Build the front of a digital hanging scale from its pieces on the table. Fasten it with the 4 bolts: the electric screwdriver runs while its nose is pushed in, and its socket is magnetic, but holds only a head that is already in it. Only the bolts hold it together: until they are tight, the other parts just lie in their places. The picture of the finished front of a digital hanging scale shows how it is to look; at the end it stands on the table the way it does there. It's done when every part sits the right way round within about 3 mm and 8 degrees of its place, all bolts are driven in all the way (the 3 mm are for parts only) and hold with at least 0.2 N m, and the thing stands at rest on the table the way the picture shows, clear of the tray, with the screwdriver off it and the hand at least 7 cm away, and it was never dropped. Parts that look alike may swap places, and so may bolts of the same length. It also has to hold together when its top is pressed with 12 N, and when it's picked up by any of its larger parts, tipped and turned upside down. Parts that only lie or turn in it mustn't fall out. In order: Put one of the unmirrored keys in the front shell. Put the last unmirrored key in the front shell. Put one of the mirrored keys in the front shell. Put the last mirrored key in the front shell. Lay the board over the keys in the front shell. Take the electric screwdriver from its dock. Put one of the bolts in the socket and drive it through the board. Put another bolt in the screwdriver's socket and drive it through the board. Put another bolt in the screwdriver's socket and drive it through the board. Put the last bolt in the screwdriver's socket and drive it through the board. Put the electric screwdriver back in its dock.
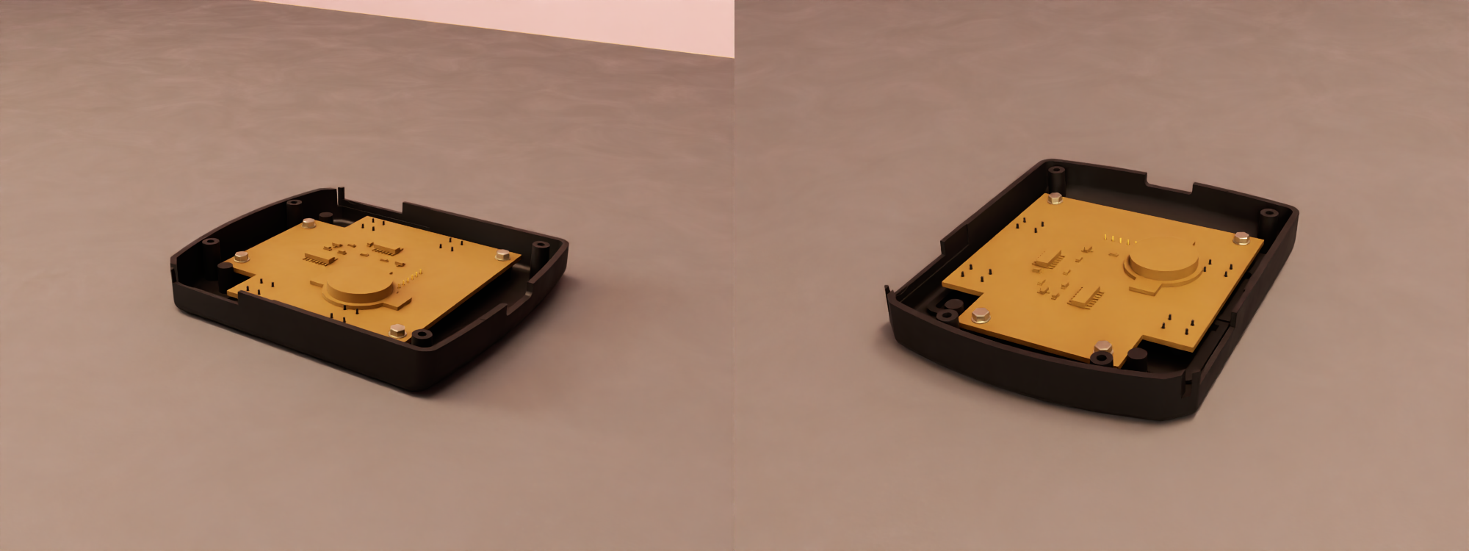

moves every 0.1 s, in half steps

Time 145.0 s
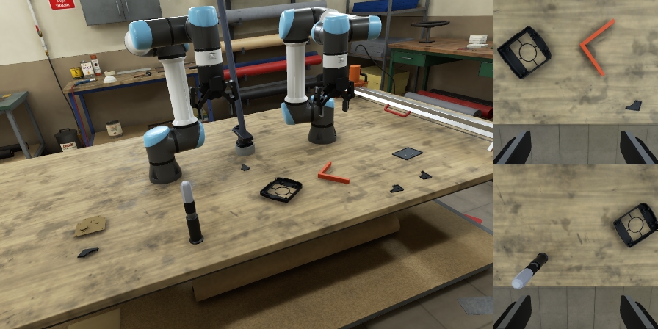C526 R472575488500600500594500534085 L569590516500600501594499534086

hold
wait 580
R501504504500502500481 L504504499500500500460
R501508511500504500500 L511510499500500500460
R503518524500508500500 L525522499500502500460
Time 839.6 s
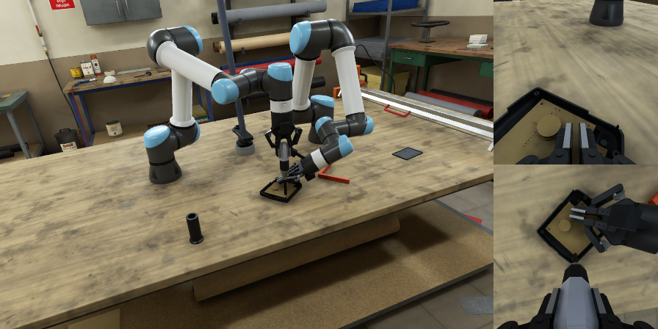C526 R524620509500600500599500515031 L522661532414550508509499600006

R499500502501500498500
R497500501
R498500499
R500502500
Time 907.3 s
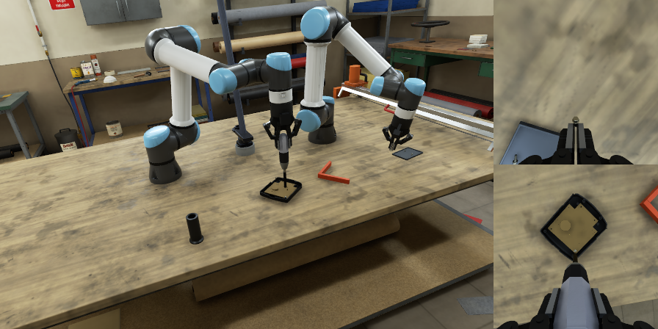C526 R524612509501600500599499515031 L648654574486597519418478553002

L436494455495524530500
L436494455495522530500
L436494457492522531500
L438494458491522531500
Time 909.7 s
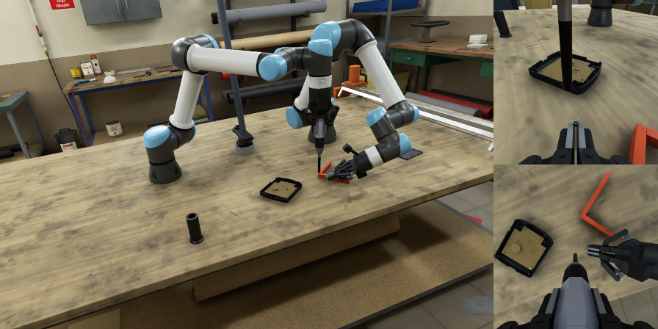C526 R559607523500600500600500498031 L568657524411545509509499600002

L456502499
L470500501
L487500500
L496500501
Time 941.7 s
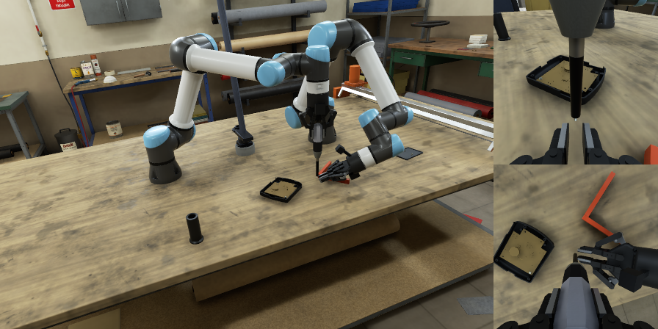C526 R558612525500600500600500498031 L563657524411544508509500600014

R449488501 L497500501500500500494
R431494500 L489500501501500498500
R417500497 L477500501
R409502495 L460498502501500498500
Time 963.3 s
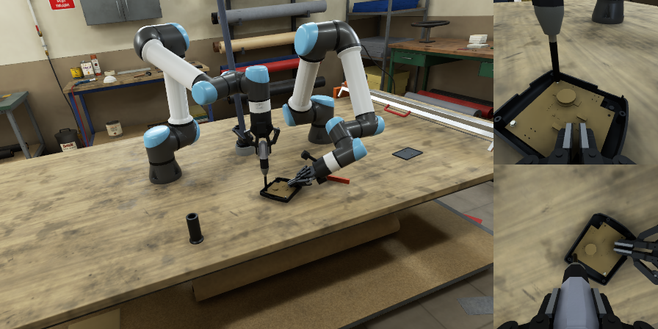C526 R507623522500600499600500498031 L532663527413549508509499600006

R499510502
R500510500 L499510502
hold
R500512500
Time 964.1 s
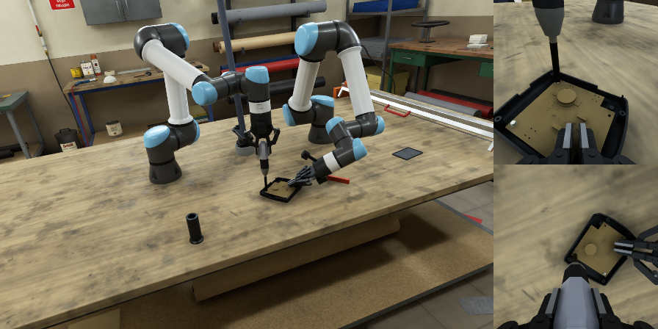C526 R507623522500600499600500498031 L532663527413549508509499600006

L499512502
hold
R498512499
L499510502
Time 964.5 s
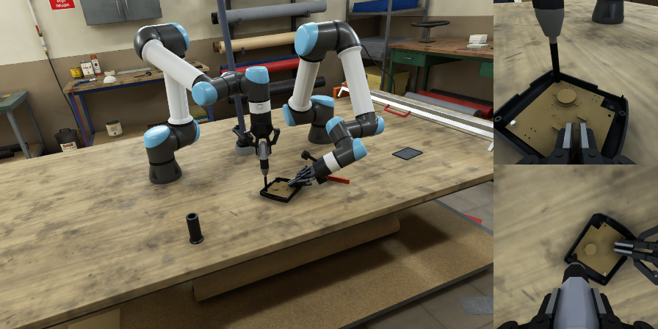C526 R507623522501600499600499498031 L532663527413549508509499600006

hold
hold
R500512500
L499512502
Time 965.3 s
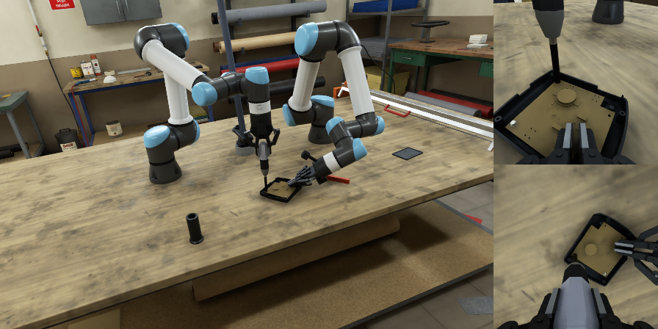C526 R507624522501600499600499498031 L532663527413549508509499600006

hold
hold
L500512500
R500512500
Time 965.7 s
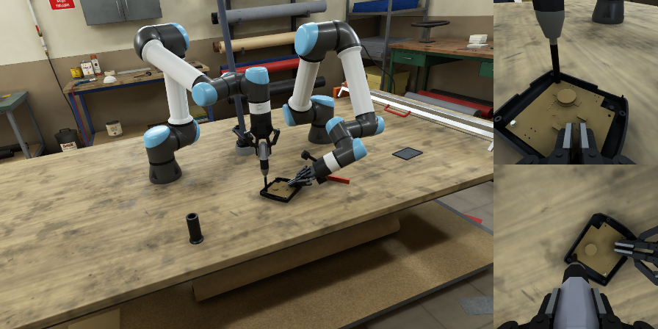C526 R507624522501600499600499498031 L532663527413549508509499600006

hold
L499510502
hold
hold
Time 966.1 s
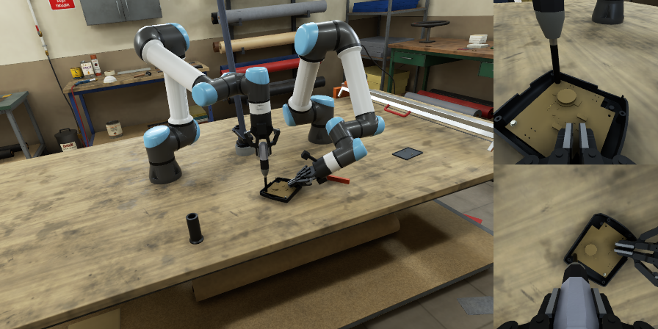C526 R507624522500600499600500499031 L532663527413549508509499600006

hold
hold
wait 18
R500504500
R499494502
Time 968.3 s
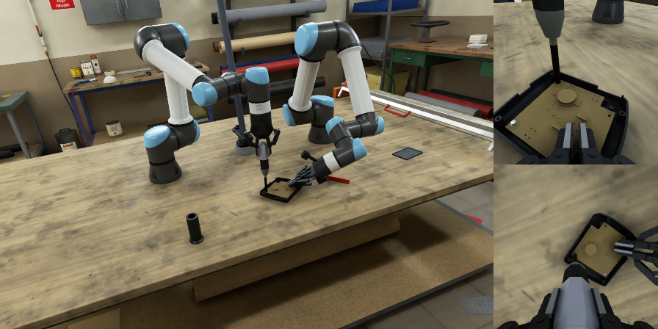C526 R507623522500600499600500498031 L532663527413549508509499600006

R499482502
R497472501 L499508502
R500456500 L499500502
R501448498 L499488502
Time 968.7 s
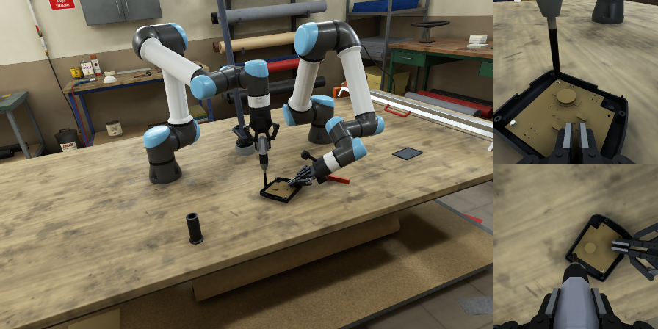C526 R506617522501600499600499498031 L532662527414550508509499600006

R500456500 L511474499
R500470500 L528464498
L545466495
R500494500 L554472496
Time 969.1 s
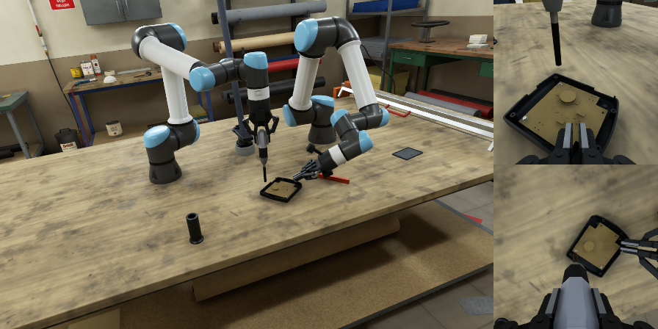C526 R506612522500600499600500498031 L538656527414550508509499600006

L560478502503500497500
L562484509509500492500
L571490522515496486500
L579494535522494477505
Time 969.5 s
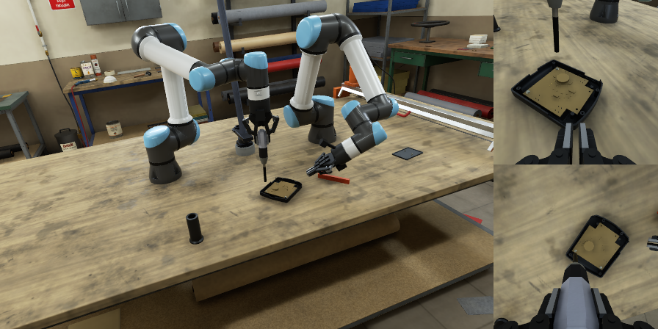C526 R506612522500600499600500498031 L551652529416554509507493600006

L588496542525494472500
L590498542527492473500
L590498542525490472500
L591498545524490470500
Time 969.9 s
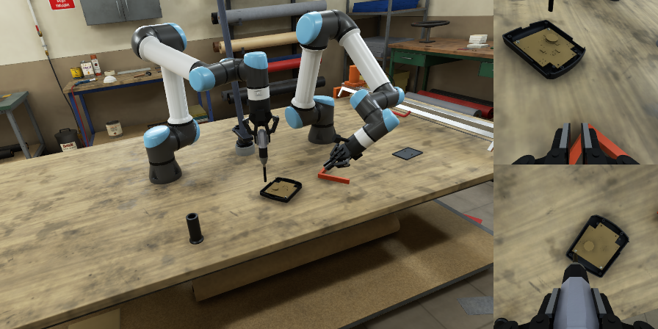C526 R506612522501600499600499498031 L570652538427567515496475597011

L592498547524490470500
L592498549524488470500
L592500549522488469500
L592500547520488469500
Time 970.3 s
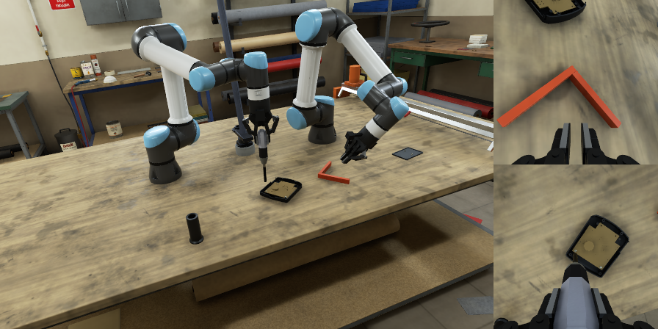C526 R506612522501600499600499498031 L593651550443579521479461590011

L590500547518486468500
L590498547519484466500
L590498547517484465500
L590500549516484467500
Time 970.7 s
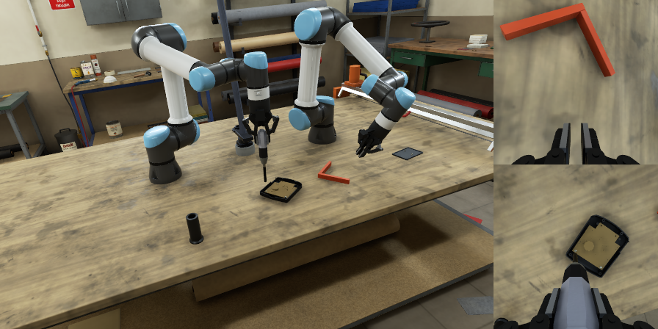C526 R506612522501600499600499498031 L612651560460588525459458581011

L590498549514484467500
L592498549514484467500
L593498545513482466500
L593502543511482466500
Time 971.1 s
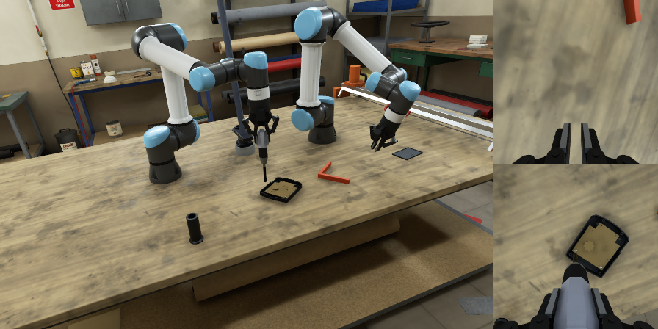C526 R506612522501600499600499498031 L632650570477593529439463570011

L591502543509482465500
L593500543509482463500
L593498545507482464500
L592500549505482464500
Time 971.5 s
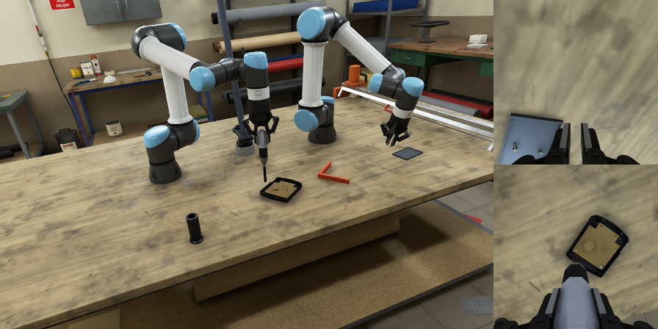C526 R506612522501600499600499498031 L652651580496595532422477559011

L592500549503482463500
L588502546502482465500
L577506541501484469500
L561510532500488473500
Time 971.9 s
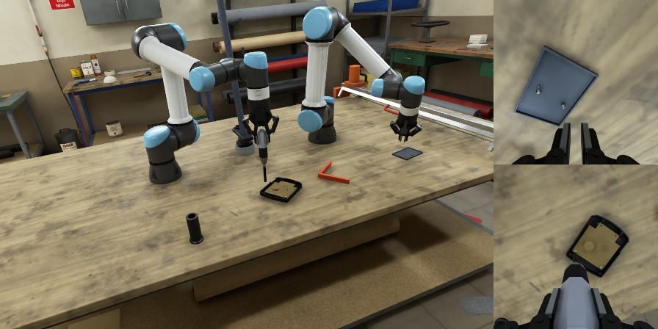C526 R506612522501600499600499498031 L669651589513593534412495548011

L536516518501494484500
L515520507
L506514502
hold
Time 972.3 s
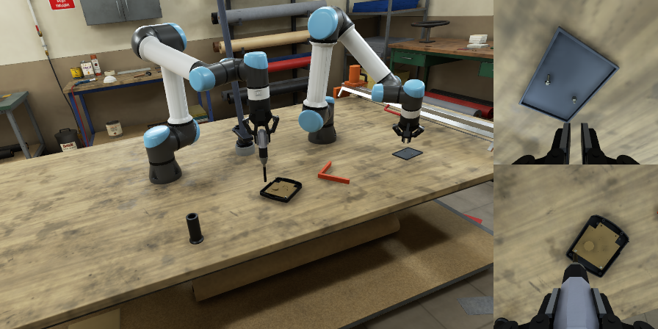C526 R506612522500600499600500498031 L672654590516593534411498546011

L500500500499500497500
hold
hold
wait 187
L500508500
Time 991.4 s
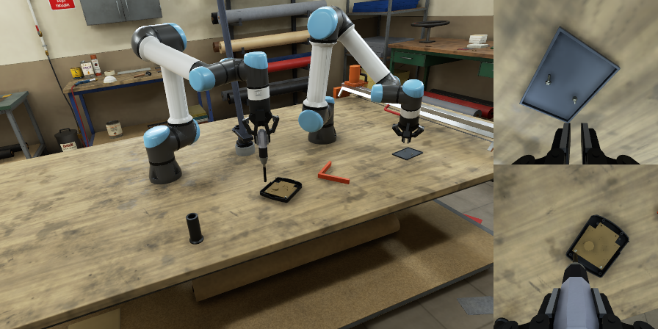C526 R506612522500600499600500498031 L672654590517593534411500546011

L500516500500498500500
L500526500500496500500
L502532501500496500500
L500532500
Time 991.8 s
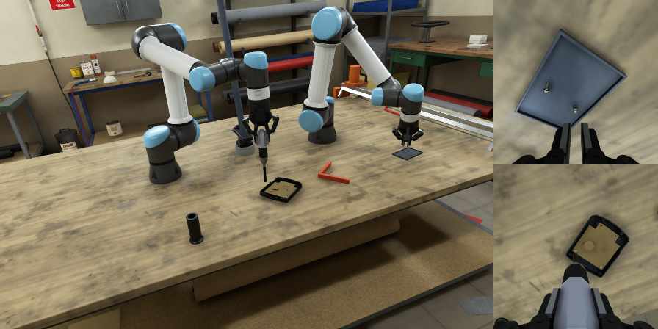C526 R506612522500600499600499498031 L673660590516593534410499544011

L500526500
L500518500
L500510500
L500504500
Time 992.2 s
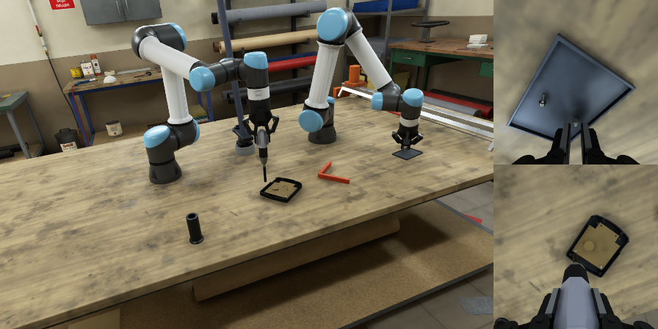C526 R506612522500600499600500498031 L673664590516593534410499544011

L500502500
hold
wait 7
L500502500
hold
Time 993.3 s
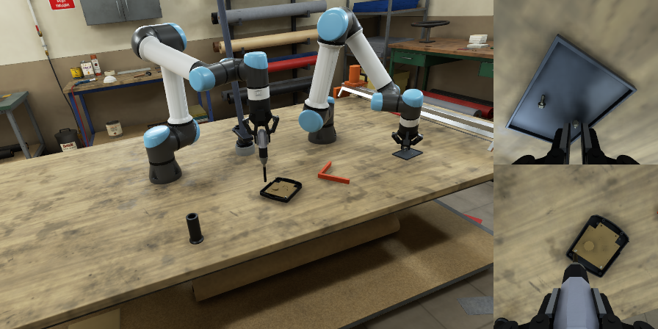C526 R506612522500600499600500498031 L673664590516593534410499544011

hold
hold
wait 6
L500500500500500500496
hold
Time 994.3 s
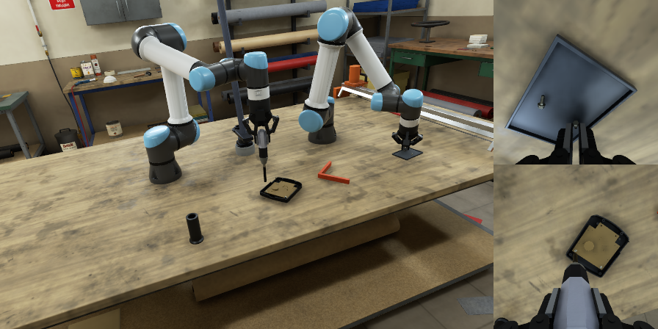C526 R506612522500600499600500498031 L673664590516593534410500544006

hold
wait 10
L501500498
L502500494
L504500489
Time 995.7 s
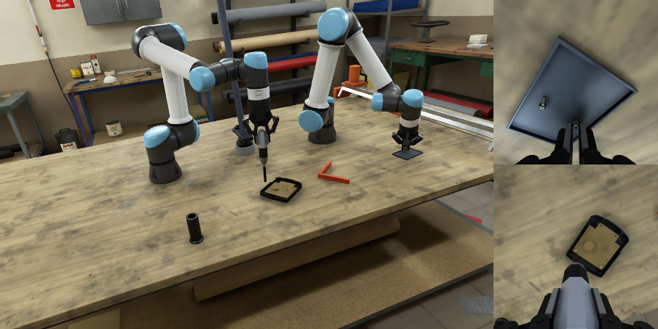C526 R506612522500600499600500498031 L673664590516593534410500544006

L504502487
L504504487
L503504490
hold
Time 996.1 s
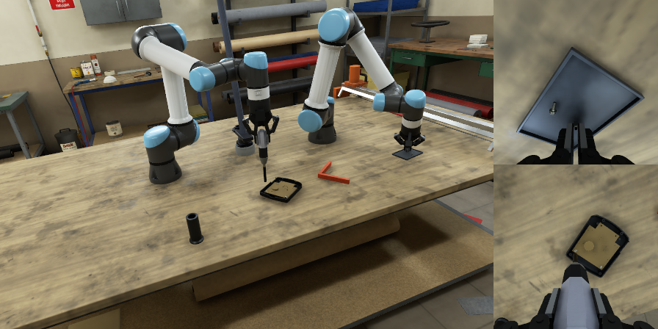C526 R506612522500600499600500498031 L674664587516592534410500544004

L500502500
hold
hold
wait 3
L499502502500500500505
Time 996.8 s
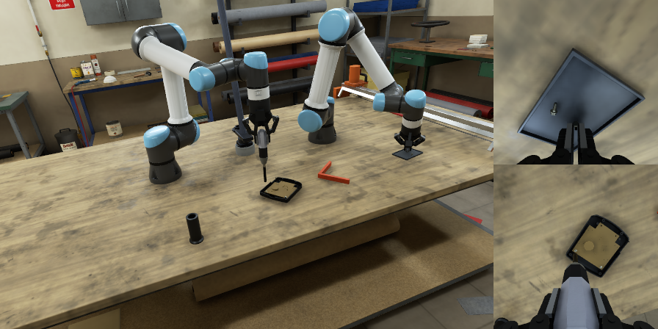C526 R506612522500600499600500498031 L674664587516593534410500544004

hold
hold
hold
hold
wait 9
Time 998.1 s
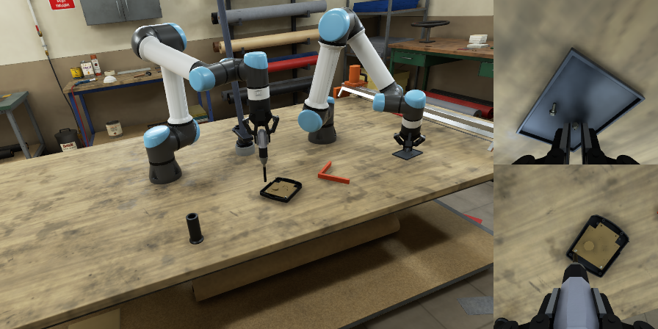C526 R506612522500600499600500498031 L674664587516593534410500544011

L500500500499500502500
L500500500497500503500
L502500501492500504500
L503500505487500507500
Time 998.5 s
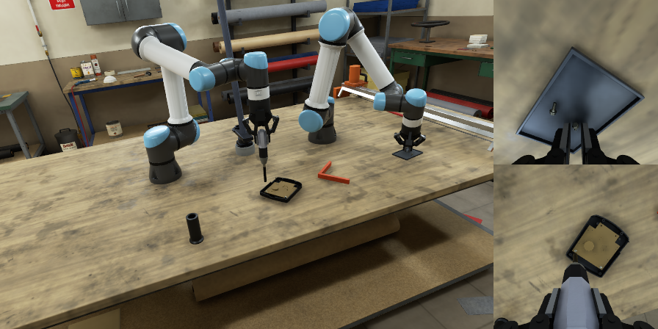C526 R506612522500600499600500498031 L674664587514594531410499544011

L504500508483500507500
L504500508481500507500
L503500505485500508500
L503500503490500505500
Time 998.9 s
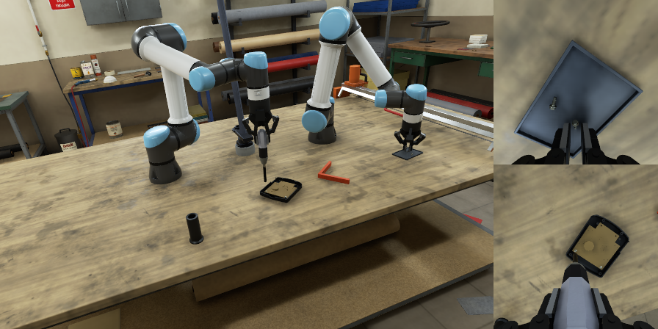C526 R506612522501600499600499498031 L675664589509598519410499544011

L501500503495500503500
hold
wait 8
L500502500
hold
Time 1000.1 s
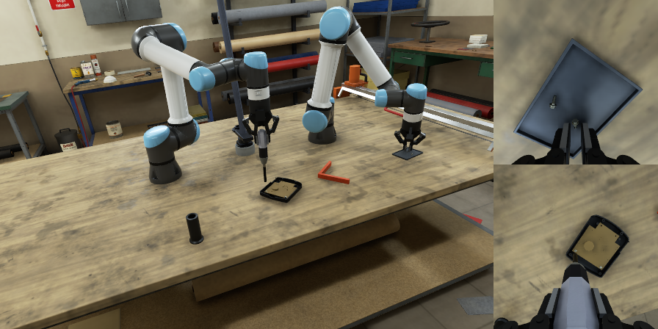C526 R506612522500600499600500498031 L675665589508598518410499544011

hold
L502502501
hold
hold
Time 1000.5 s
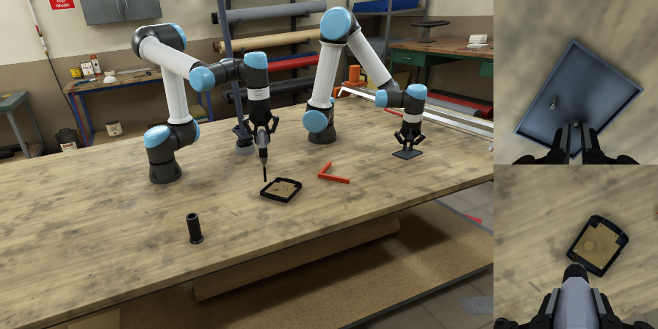C526 R506612522500600499600500498031 L675665589508598518410499544011

hold
hold
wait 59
L500498500
L500496500
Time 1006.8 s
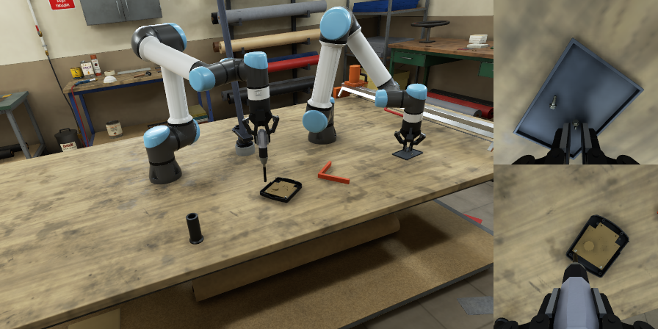C526 R506612522500600499600500498031 L675665589508598518410499544011

L501496503
L503498505
L503498505
hold
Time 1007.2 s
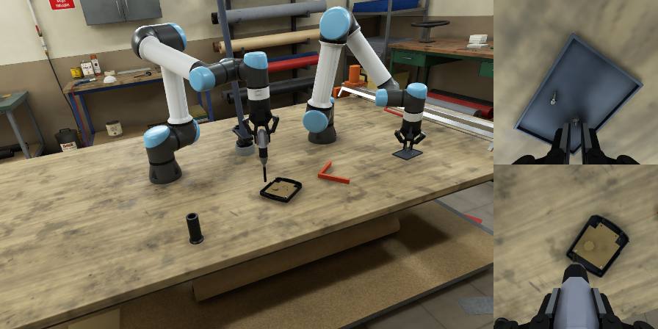C526 R506612522500600499600500498031 L675664590508598518410499544011

L500500500
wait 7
L500502500
hold
L500502500
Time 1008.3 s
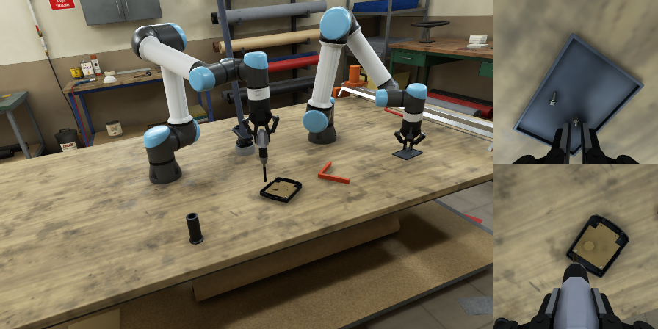C526 R506612522500600499600500498031 L675665590508598518410499544011

hold
L500502500
hold
hold
L500502500
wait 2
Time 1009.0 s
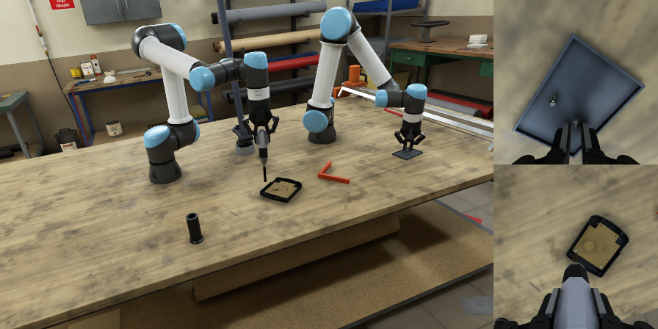C526 R506612522500600499600500498031 L675665590508598518410499544011

hold
hold
hold
hold
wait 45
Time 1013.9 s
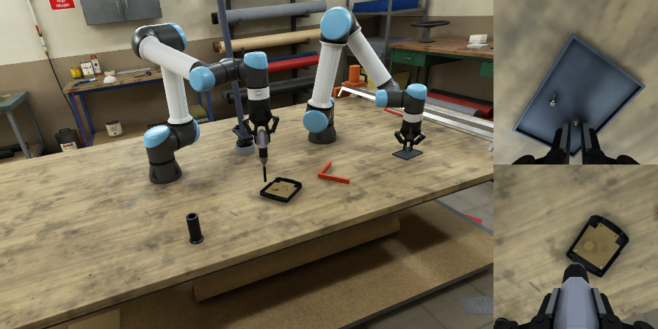C526 R506612522500600499600500498031 L675665590508598518410499544011

hold
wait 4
L500502500500500500489
hold
hold
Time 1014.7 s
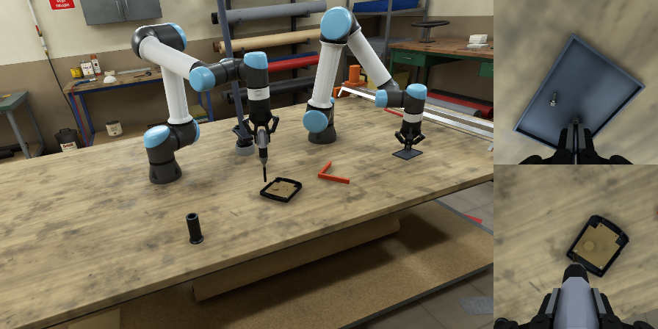C526 R506612522500600499600500498031 L675665590508598518410499544002

hold
hold
hold
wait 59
L500500500
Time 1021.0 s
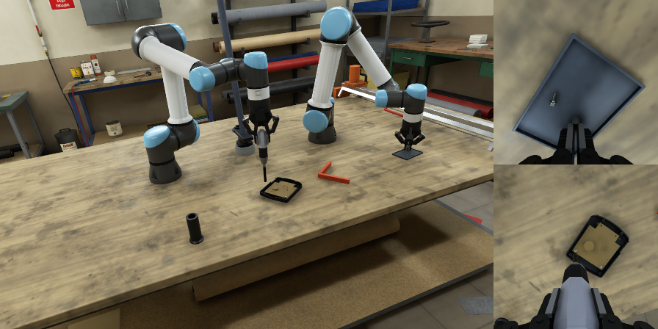C526 R506612522500600499600500498031 L675665590508598518410499544002

L500494500
L498482499
L495466496499502502500
L490454491
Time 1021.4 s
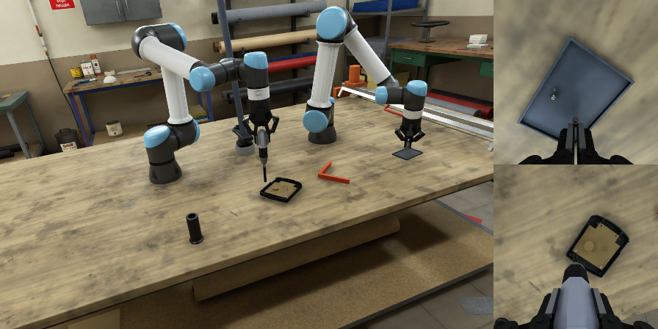C526 R506612522500600499600500498031 L674660589508598518411499545002

L472460477501508511500
L449478463502516521500
L433488452500520527500
L427492446499522531500
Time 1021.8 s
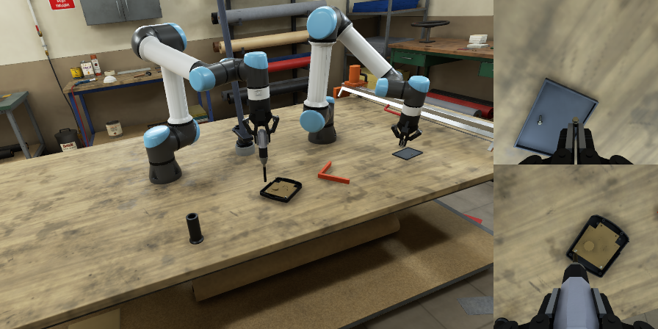C526 R506612522500600499600500498031 L663655581496598518418486555002

L425494443498524533500
L425494445496524532500
L422492447494522532500
L420492448492522533500
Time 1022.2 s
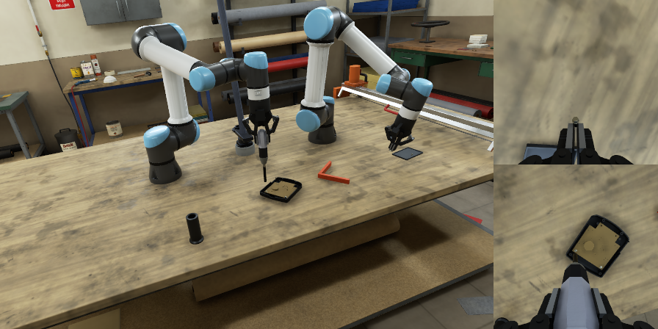C526 R506612522500600499600500498031 L646653569477596518434471569002

L420494446492522533500
L422496447490520532500
R509496499 L423496445488520532500
R518496495 L423496445488520532500
